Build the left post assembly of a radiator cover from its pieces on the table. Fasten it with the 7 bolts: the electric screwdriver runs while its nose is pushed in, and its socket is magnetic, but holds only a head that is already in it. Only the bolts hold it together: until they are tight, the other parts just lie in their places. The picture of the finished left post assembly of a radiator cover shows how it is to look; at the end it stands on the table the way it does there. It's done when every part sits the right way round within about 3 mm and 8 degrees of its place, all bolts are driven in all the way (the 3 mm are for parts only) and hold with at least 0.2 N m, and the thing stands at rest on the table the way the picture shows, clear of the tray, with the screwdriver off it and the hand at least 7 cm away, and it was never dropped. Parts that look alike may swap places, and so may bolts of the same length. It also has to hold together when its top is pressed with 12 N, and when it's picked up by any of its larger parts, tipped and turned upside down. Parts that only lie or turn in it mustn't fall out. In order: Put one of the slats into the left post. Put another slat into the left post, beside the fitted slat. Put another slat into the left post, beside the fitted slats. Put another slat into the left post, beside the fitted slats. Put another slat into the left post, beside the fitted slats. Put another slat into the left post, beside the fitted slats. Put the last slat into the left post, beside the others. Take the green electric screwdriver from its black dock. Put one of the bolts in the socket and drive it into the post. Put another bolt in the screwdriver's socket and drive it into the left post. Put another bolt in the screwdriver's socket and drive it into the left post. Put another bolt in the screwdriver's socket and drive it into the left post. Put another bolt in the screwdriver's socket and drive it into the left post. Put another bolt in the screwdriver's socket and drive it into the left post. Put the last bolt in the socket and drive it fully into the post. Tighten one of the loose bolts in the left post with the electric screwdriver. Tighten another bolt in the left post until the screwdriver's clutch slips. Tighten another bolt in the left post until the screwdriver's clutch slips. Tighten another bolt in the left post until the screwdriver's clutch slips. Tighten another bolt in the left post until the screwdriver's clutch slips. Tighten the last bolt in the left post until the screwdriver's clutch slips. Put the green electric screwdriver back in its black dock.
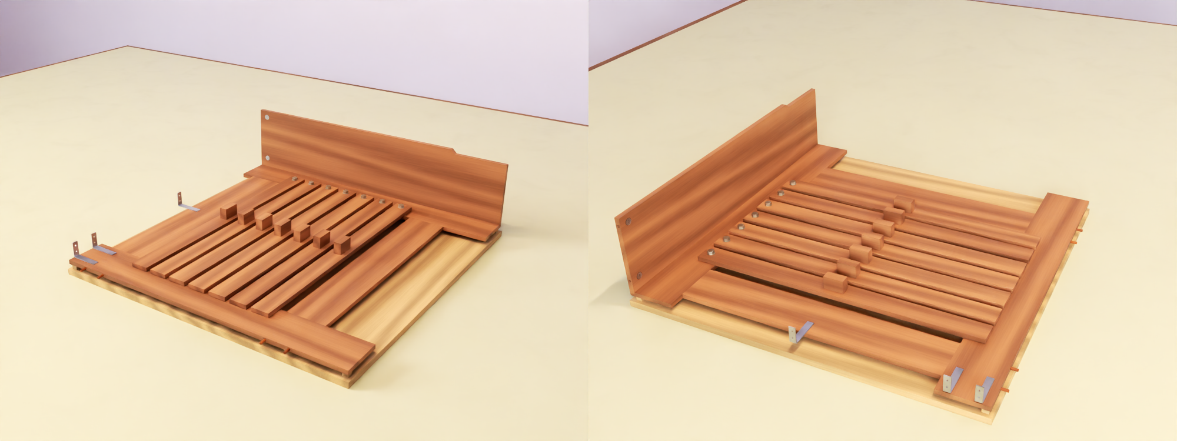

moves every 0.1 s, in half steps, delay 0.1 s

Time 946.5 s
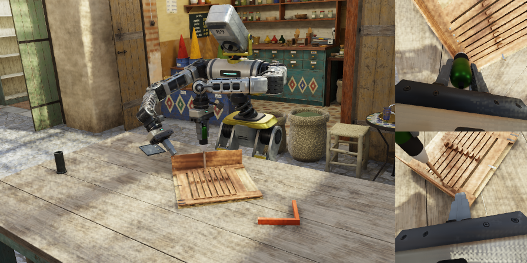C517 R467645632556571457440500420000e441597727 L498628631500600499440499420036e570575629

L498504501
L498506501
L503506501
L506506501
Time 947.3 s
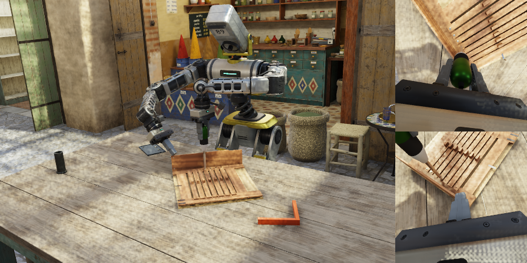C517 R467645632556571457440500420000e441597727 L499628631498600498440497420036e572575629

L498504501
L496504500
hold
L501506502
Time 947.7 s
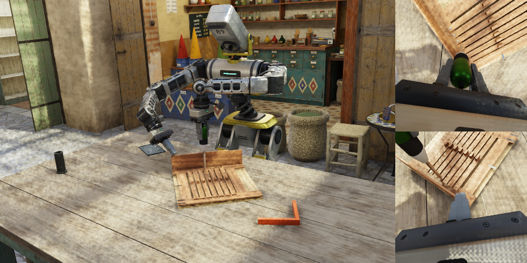C517 R467645632556571457440500420000e441597727 L498628631499600498440498420036e571575629

L501506502
hold
hold
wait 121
L500508500
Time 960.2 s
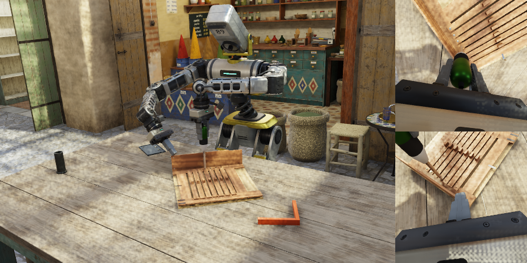C517 R467645632556571457440500420000e441597727 L498628631499600498440498420036e571575629

L498510501
L498512501
L498512501
L500512500
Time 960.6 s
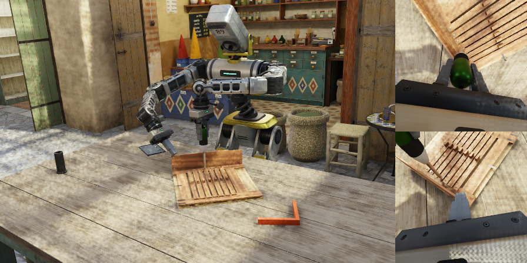C517 R467645632556571457440500420000e441597727 L498629631500600498440498420036e570575629

L501514502
hold
L500516500
hold
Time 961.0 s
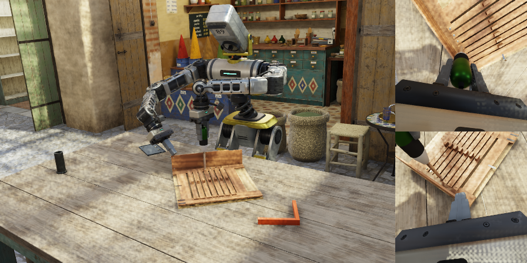C517 R467645632556571457440500420000e441597727 L498629631500600498440498420036e570575629

L498516501
hold
hold
L500516500
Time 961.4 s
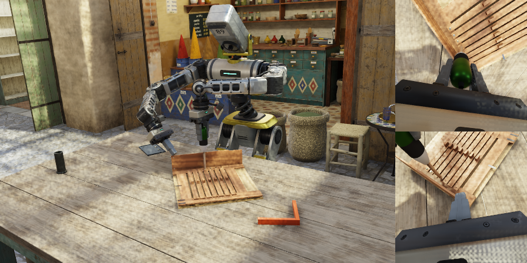C517 R467645632556571457440500420000e441597727 L498629631500600498440498420036e570575629

hold
hold
hold
hold
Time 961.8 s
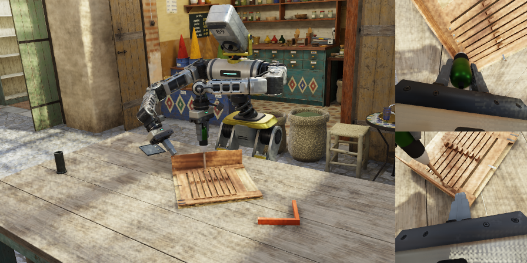C517 R467645632556571457440500420000e441598727 L498629631500600498440498420036e570575629

hold
hold
hold
hold
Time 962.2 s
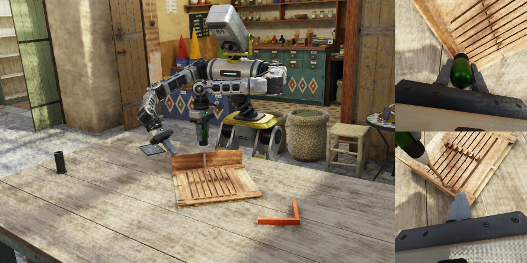C517 R467645632556571457440500420000e441598727 L498630631500600498440498420036e570575629

hold
L500510500
L500506500
L500504500
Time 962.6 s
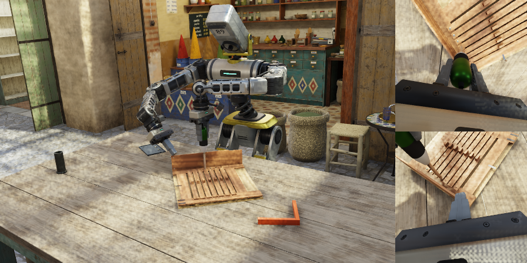C517 R467645632556571457440500420000e441597727 L498630631500600498440499420036e570575629

L500504500
hold
hold
hold
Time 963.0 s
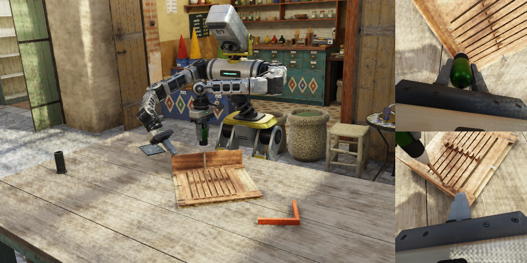C517 R467645632556571457440500420000e441597727 L498629631500600498440499420036e570575629

hold
hold
hold
hold
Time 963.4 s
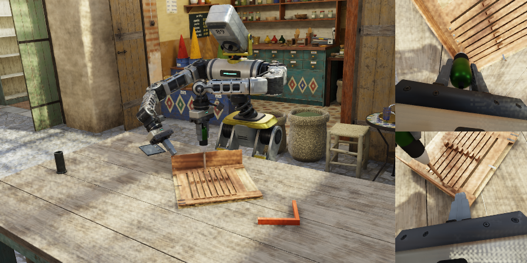C517 R467645632556571457440500420000e441597727 L498629631500600498440499420036e570575629

hold
L500502500
L500494500
L500482500
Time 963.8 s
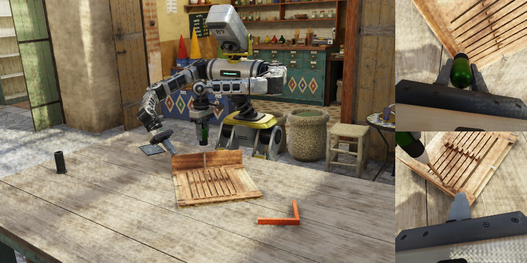C517 R467645632557571457440500420000e441597727 L498629631500600499440499420036e570575629

L500472500
L500468500
L500482500
hold
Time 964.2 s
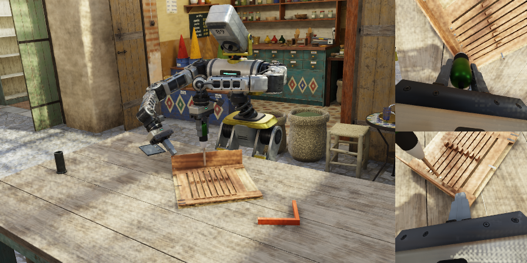C517 R467645632557571457440500420000e441597727 L498624631499600500440499420036e571574629

hold
hold
hold
hold
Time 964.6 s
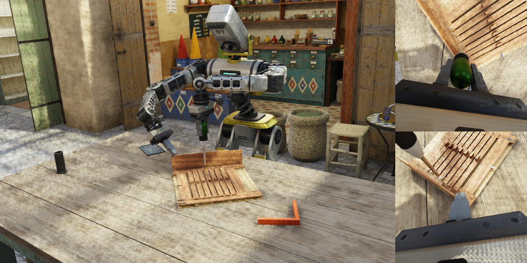C517 R467645632557571457440500420000e441597727 L498624631499600499440499420036e571573629

hold
hold
hold
hold
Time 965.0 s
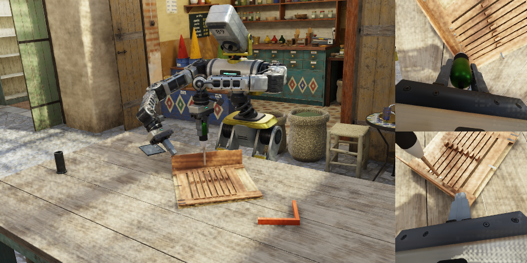C517 R467645632557571457440500420000e441597727 L498624631499600499440499420036e571573629

hold
hold
hold
hold
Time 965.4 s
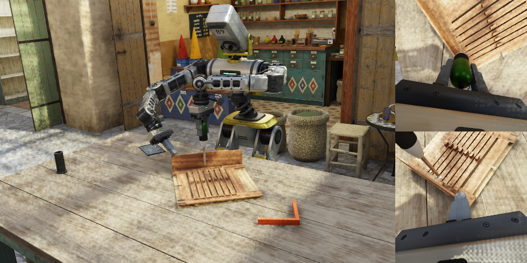C517 R467645632557571457440500420000e441597727 L498624631499600499440499420036e571573629

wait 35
R500500500
R499480503
R497462509501504502500
R486472533505524508500
R477500560514544515514
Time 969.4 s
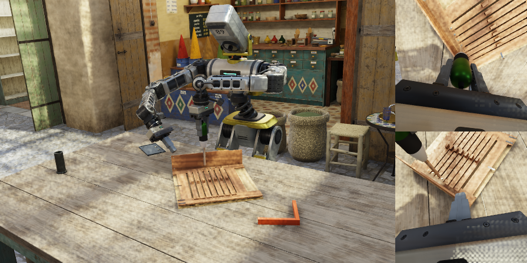C517 R467641633556571457439500421000e439595729 L498624631499600499440499420036e571573629

R471518576519558514507
R469528584520564513500
R470534591524566511494
R470534593527566509505
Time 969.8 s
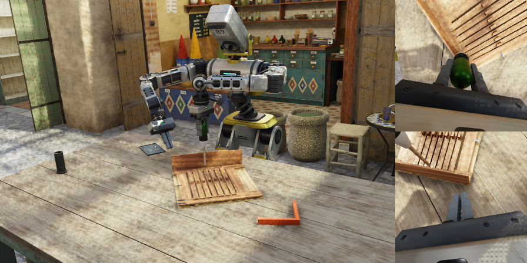C517 R460644649528582450412500452004e430586746 L498624631499600499440499420036e571573629

R470532593528566506500
R469530596528566503500
R470530598528566499500
R474530600528568496505
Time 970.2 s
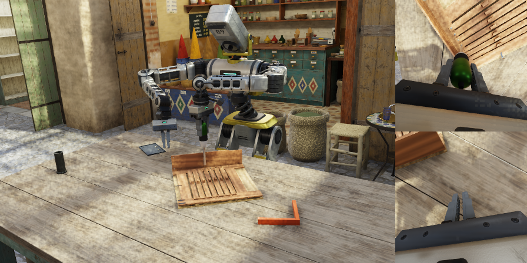C517 R454651669500592460400500499008e427582756 L498624631499600499440499420036e571573629

R474530600529568493500e496498534
R476528599527566490500
R481526596525562486500
R486524590521560484500
